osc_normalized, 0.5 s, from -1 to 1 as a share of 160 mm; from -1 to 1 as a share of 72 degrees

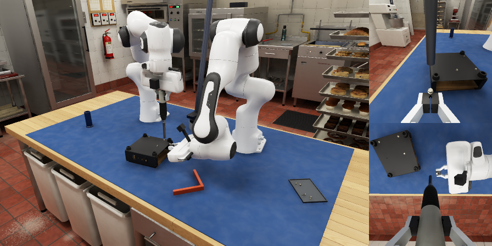R 490 175 376, 1 -1 -100, 0 100 -1, 30. L 484 209 148, 17 -97 -18, -99 -17 0, 2. Camera 1257 891 717, -72 -57 -40, -61 79 -3

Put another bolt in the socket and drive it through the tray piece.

[-0.008, 0.055, -0.007, 0.000, 0.000, 0.000, 1.00, 0.018, -0.059, 0.006, 0.000, 0.000, 0.000, 0.99]
